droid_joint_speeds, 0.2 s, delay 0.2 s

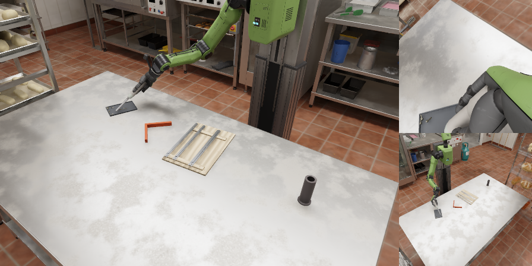R joints 9 30 86 -70 156, 551 -464 77, 85 -9 -53, -44 -68 -59, 21, tips 16 18 124, 24 53 126, 6 54 126, -10 43 56. Torso joints 732. Base. Camera 1325 784 845, -57 -57 -59, -70 71 0

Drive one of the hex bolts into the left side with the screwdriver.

[0.01, -0.02, -0.07, 0.06, -0.01, 0.94, 0.000, 0.000, 0.000, -0.003, -0.005, -0.003, 0.000, 0.000, 0.000, 0.000, 0.000, 0.000, 0.106, 0.000, 0.000, 0.00]
